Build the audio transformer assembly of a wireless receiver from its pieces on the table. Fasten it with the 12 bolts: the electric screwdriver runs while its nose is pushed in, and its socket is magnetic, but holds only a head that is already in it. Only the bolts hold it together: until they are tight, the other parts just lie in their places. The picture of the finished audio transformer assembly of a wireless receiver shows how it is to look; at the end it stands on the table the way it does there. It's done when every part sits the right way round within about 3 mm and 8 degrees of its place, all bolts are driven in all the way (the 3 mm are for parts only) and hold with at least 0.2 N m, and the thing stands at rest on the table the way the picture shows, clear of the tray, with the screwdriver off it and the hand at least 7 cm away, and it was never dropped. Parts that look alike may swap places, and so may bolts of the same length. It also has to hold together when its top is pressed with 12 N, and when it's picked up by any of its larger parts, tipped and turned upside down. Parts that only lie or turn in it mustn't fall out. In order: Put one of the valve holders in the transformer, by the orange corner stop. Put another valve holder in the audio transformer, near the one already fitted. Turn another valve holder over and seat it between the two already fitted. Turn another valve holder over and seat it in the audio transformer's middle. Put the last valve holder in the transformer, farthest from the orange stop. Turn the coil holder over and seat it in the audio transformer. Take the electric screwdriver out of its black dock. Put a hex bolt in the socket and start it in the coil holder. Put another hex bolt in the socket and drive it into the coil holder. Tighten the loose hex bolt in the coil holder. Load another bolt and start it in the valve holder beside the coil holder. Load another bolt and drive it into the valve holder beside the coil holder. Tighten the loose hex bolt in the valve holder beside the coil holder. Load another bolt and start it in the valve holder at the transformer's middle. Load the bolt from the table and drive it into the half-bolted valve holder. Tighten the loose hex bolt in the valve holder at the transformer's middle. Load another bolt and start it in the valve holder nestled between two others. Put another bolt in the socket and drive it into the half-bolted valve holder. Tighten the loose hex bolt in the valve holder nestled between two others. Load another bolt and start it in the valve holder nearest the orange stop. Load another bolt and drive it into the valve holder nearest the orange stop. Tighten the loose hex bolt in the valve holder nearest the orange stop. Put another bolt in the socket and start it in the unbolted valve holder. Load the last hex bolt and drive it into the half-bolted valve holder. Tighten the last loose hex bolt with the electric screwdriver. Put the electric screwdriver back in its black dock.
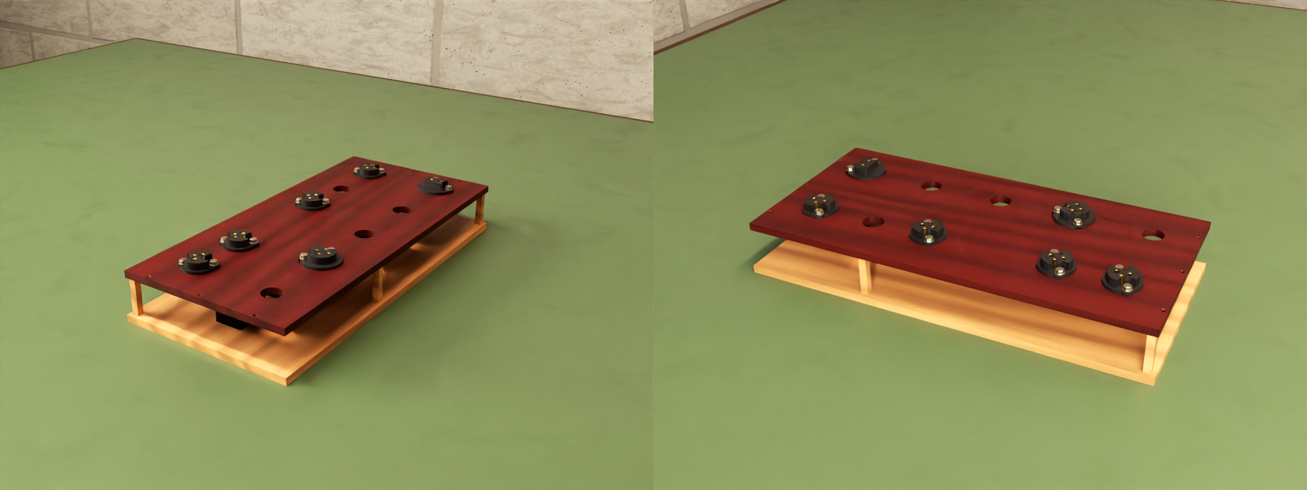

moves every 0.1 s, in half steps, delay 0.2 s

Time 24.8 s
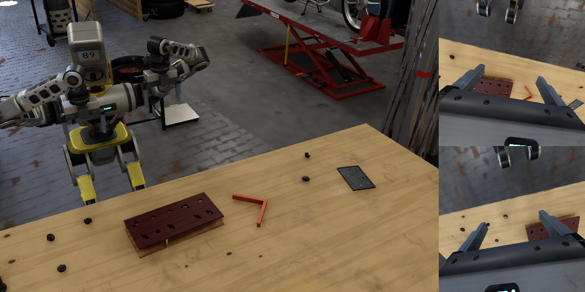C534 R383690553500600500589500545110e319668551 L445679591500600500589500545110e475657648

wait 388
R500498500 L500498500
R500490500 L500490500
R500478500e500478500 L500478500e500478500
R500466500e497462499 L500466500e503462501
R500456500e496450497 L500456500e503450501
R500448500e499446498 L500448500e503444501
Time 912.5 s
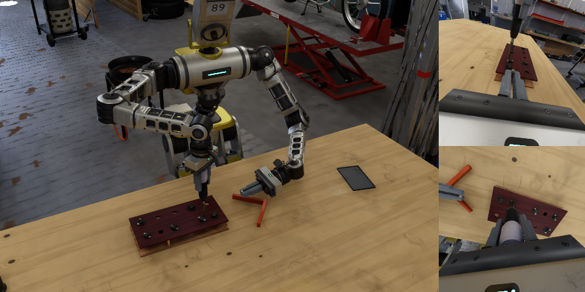C534 R484712511501600501442501418034e414652533 L516735529411519459458500591006e578715623

hold
hold
hold
hold
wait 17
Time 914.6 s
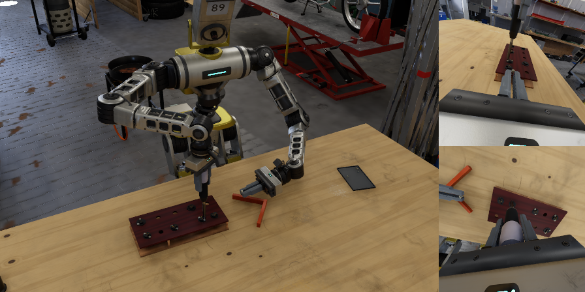C534 R484712511501600501442501418034e414652533 L516734529411519459458500591006e578715623

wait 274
L502498504502500499500
L509500509504500498500
L519502515506500495500
L534504523513498491500
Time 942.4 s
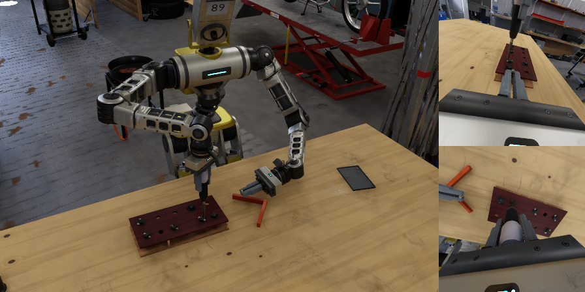C534 R484712511501600501442501418034e414652533 L516734530411519459458499591006e578715623

L549504531519496488500
L565506541526494485500
L579506545529494483500
L590508549531492482500
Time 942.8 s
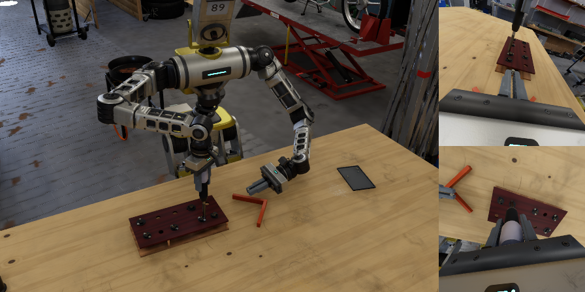C534 R484712511501600501442501418034e414652533 L524736534413528459456493590006e584711627

L595508551533490481500
L592510554533488481500
L589510556532488479500
L587510557530486480500
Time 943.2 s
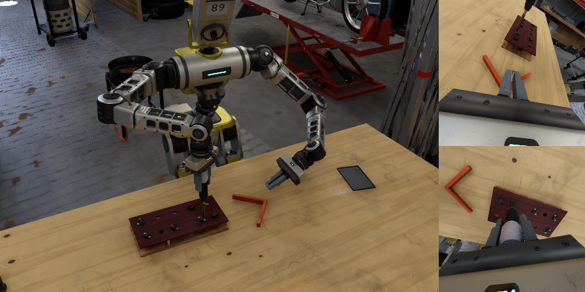C534 R484712511501600501442501418034e414652533 L543738544421549463448479583006e597701636

L586508555529486478500
L585510558529484478500
L585510558528482479500
L589508556527482478500
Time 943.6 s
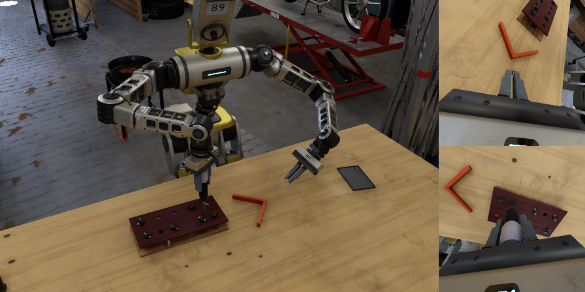C534 R484712511501600501442501418034e414652533 L562740556433568469436469570006e605691644

L593508556527482478500
L593510556526480476500
L590512558523480475500
L591512557521480476500
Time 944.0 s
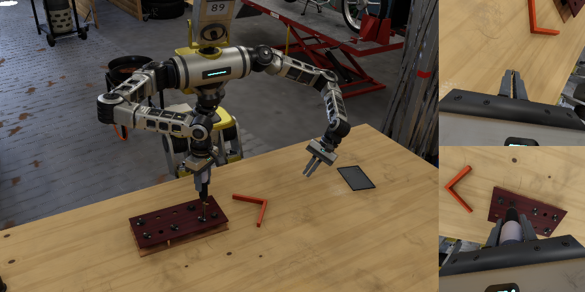C534 R484712511501600501442501418034e414652533 L582743568450583477422468554006e609683652

L596508557521478476500
L596504557521476474500
L593502556520476472500
L590504553518478473500
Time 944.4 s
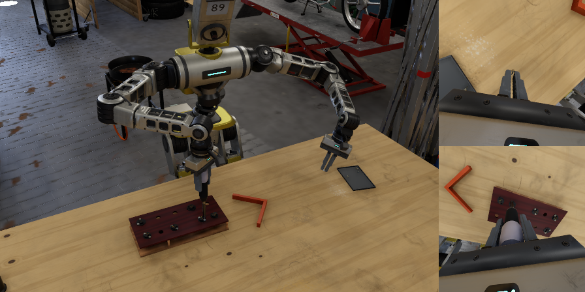C534 R484712511501600501442501418034e414652533 L600745579466593484411474538006e610677658

L588510550514478475500
L577516546512480479500
L560522539511484481500
L540528527506490486500
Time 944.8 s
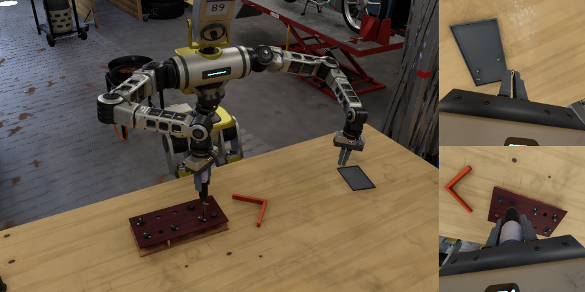C534 R484712511501600501442501418034e414652533 L623747592489599495402490516006e610673662

L524530517503494492500
L511530508
L501528502
L498520501
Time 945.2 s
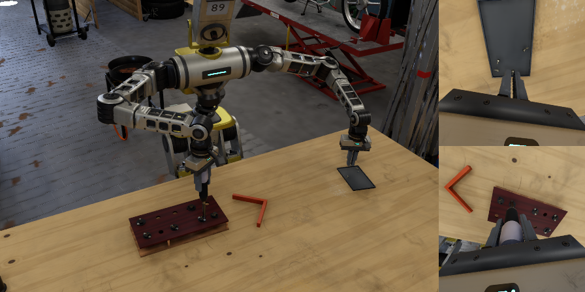C534 R484712511501600501442501418034e414652533 L633753598499600500400499507006e610674662

L498512501
L500506500
hold
hold
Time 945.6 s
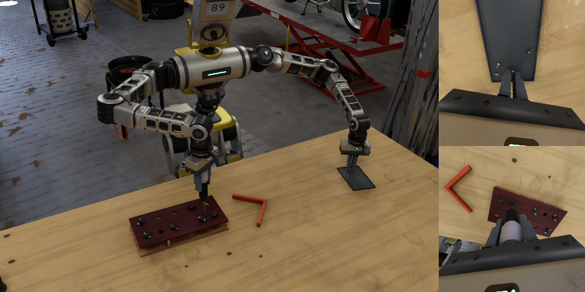C534 R484712511501600501442501418034e414652533 L633758598500600500400500507006e610676661

hold
hold
hold
hold
hold
hold
hold
hold
hold
hold
hold
L498498501
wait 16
R499498503
R498502505
R498506505
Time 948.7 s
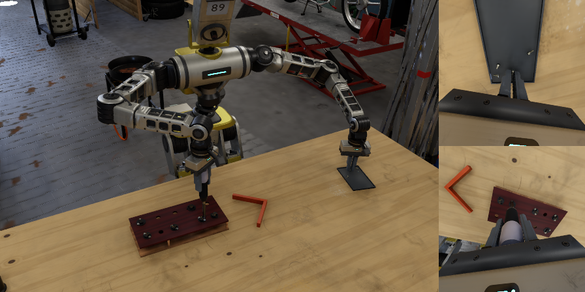C534 R484712511501600501442501418034e414652533 L633759598500600500400500507006e610676660

R498506505
R498506505
R500508504
R499510503
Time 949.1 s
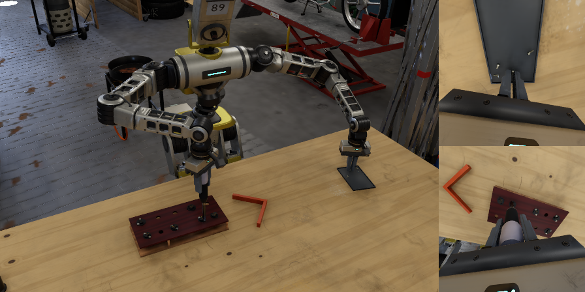C534 R484714512501600501442501418034e414653532 L633759598500600500400500507006e610676660

R496514502
R496514502
hold
hold
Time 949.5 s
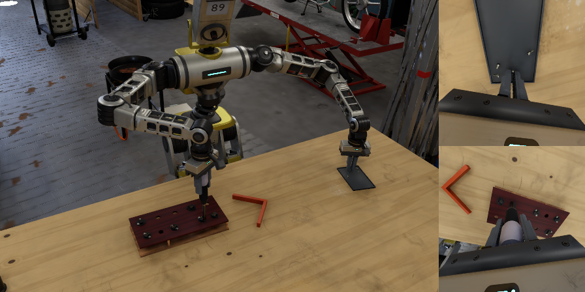C534 R484715512501600500442501418034e414653532 L633759598500600500400500507006e610676660

hold
hold
hold
hold
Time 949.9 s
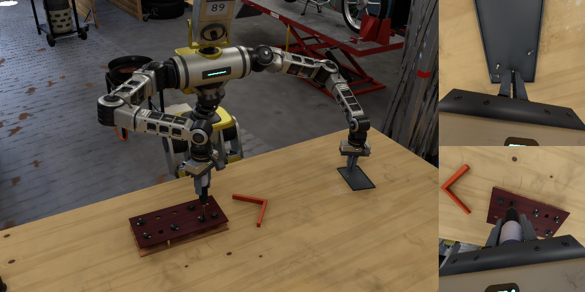C534 R484716511501600500442501418034e414654532 L633759597500600500400500507006e610676660

hold
hold
R499506503
hold
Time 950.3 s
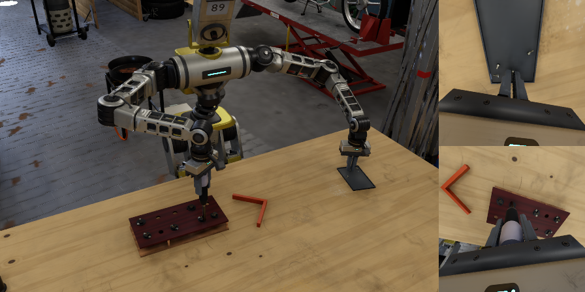C534 R484716511501600500442501418034e414654532 L633759598500600500400500507006e610676660

hold
hold
hold
R499506503
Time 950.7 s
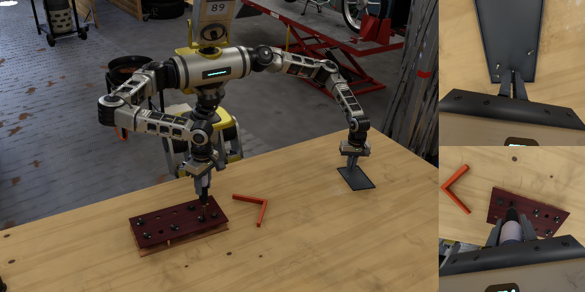C534 R484716511500600501442501418034e415654532 L633759598500600500400500507006e610676660

hold
hold
R497506504
hold
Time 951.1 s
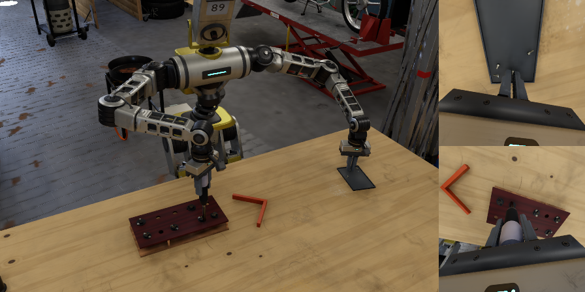C534 R484716511500600501442501418034e415654532 L633759598500600500400500507006e610676660

hold
hold
R497506504
R497508504500502500500
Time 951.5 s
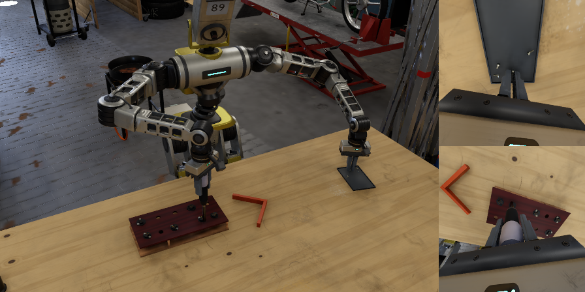C534 R484716511501600501442501418034e415654532 L633759598500600500400500507006e610676660

hold
R496508506
hold
hold
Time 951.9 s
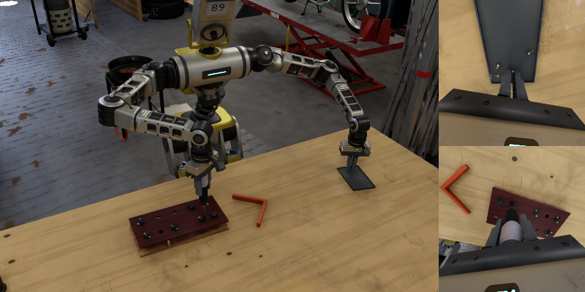C534 R484716511501600501442501418034e415654532 L633759598500600500400500507006e610676660

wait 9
R496502504
R496496504500498500500
R496492504500494500500
R497490504501490502500
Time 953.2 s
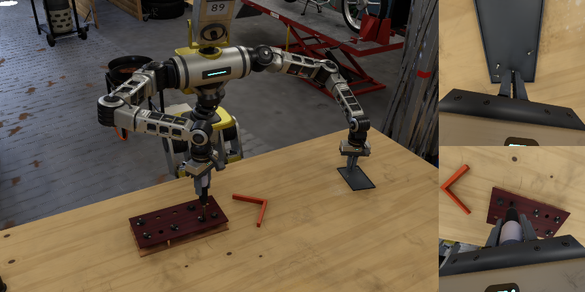C534 R484716512501600500442501418034e414654532 L633759598500600500400500507006e610676660

R497486504501492502500
R497478504501496502500
R497472504
R502472504
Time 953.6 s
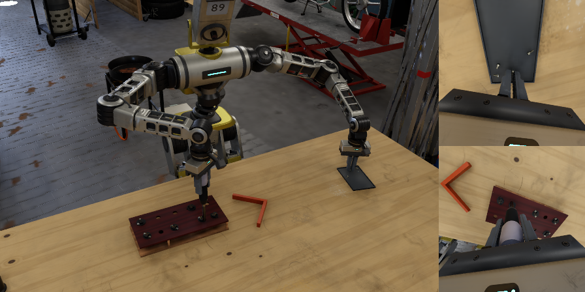C534 R484715512501600500447501415034e414653533 L633759598500600500400500507006e610676660

R502474504500502500500
R499476503500506500500e501484502
R499478503499508498500 Le501494497
R499486503500508500500
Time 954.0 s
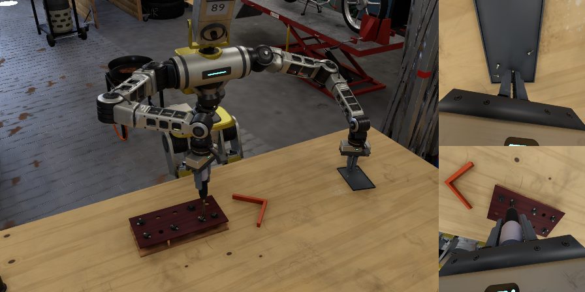C534 R484710512500600501447501415034e414652533 L633759598500600500400500507006e610676660

R498490501500506500500
hold
hold
R498496505
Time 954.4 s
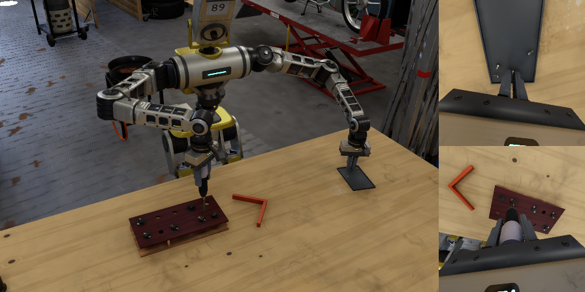C534 R484707512500600501442501418034e414649533 L633759597500600500400500507006e610676660

hold
hold
hold
hold
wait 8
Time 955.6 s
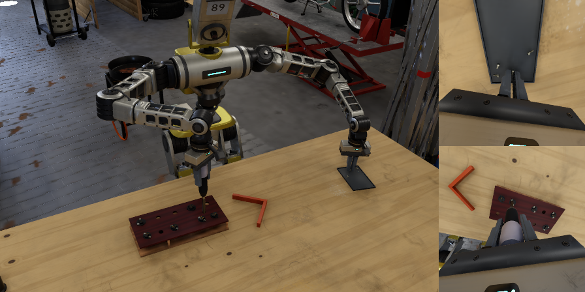C534 R484707512500600501442501419034e414649533 L633759597500600500400500507006e610676660

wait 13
L499496503
hold
hold
hold
hold
hold
hold
hold
hold
hold
L499494503499500498500
hold
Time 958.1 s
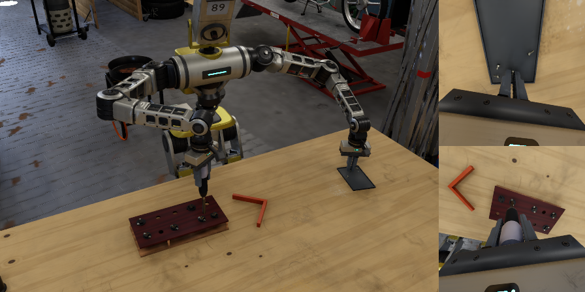C534 R484707512500600501442501419034e414649533 L633759597500600500400499507006e610676660

hold
hold
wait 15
L497494504500500500514
L497494504500500500504
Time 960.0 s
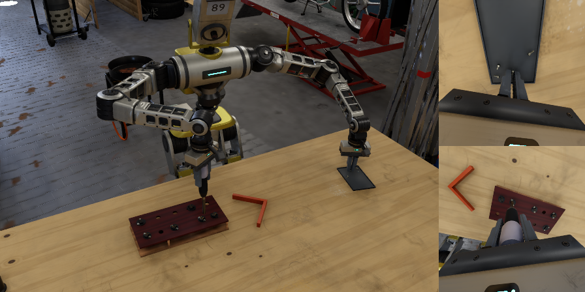C534 R484708512500600501442501419034e414649533 L633759597500600500400500507006e610676660

hold
hold
hold
hold
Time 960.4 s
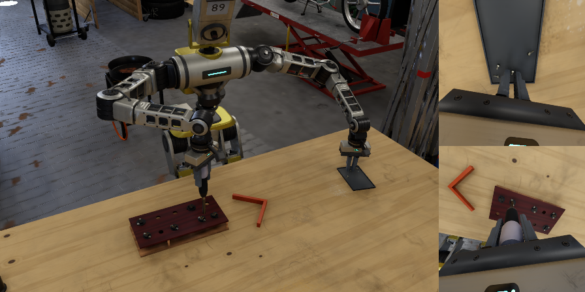C534 R484708512500600501442501419034e414649533 L633759597500600501400500507010e610676660

L500490504
L500486504
L498482505500500500503
L497482504
L499484503
L499488503497500499495
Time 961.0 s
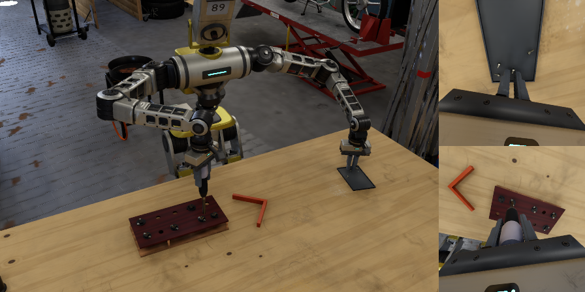C534 R484708512500600501442501419034e414649533 L633757598500600501400500507010e610675661

hold
hold
hold
hold
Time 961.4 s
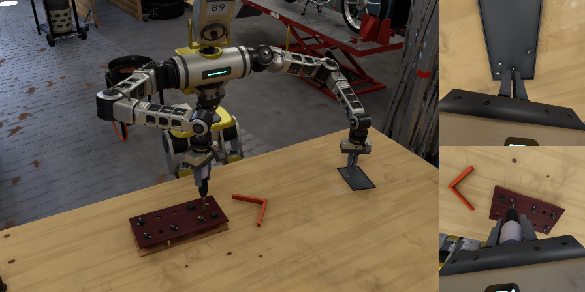C534 R484708512500600501442501419034e414649533 L633756598500600500400500507006e610675661

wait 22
L497496504
L497498504
L497502504
L497506504
L497508504
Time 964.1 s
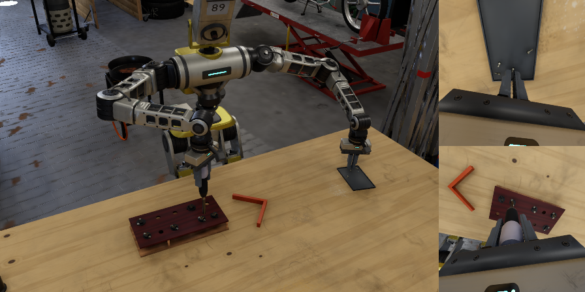C534 R484708512500600501442501419034e414649533 L633757598500600500400500507006e610675661

L496506504500498500500
hold
hold
hold
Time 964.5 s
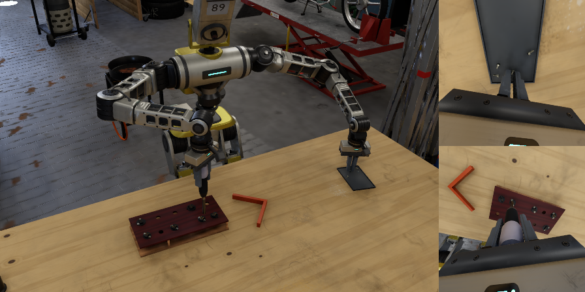C534 R484708512500600501442501419034e414649533 L633759598500600500400500506007e610676660

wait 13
L500496504500500500495
hold
hold
L497496504
R501490506 L497494504
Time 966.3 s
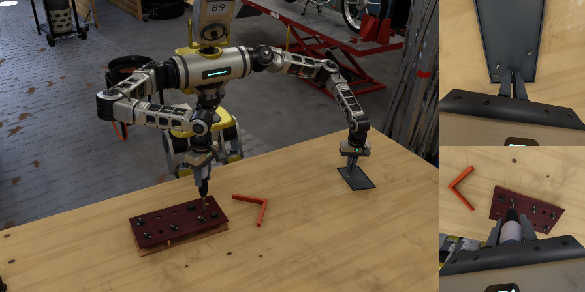C534 R484708512500600501442501419034e414649533 L633759598500600501400500506006e610676660

R504488509 L499490503
R513486513 L499482503
R525480523 L494468501497502499500
R537474529 L487456496496504502500
R550468537498500501500 L473452487496506509500
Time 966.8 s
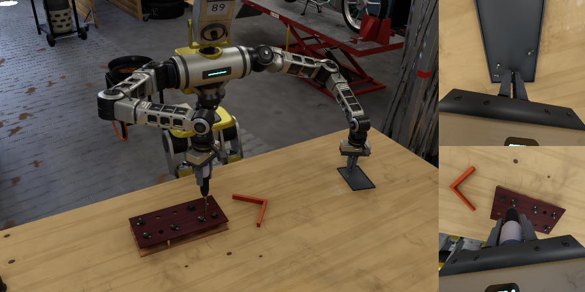C534 R486707512500600501442501419034e416649532 L633758598500600501400500506006e610676660

R560464544 L457452477494510514500
R568460546 L437460464489516519500
R570458545500500500500 L420470457487520522500
R564462544 L409480452483524524500
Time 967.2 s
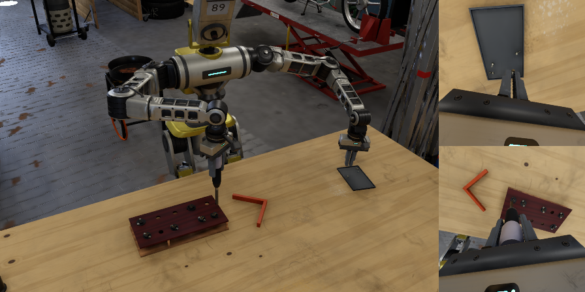C534 R497702519500600501442500419034e425646531 L628749594494600498401494511006e610673662

R555468537 L402486448479524526500
R542476530 L401486449478524527500
R530484523498500501500 L402484451478524527500
R516490519 L399486450477522525500
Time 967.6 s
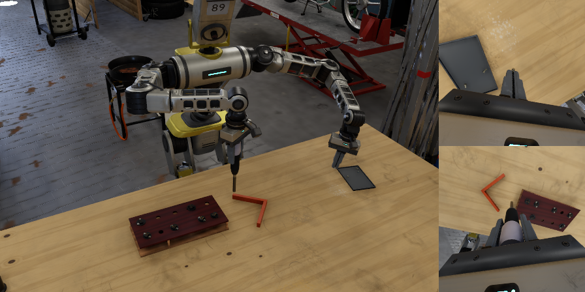C534 R511696527499600501442500418034e439642530 L609746583475596489406479529002e610676659

L398486448474522524500
R499492507 L399484450474522524500e493524472
L401482449471520523500
L403482446471518523500
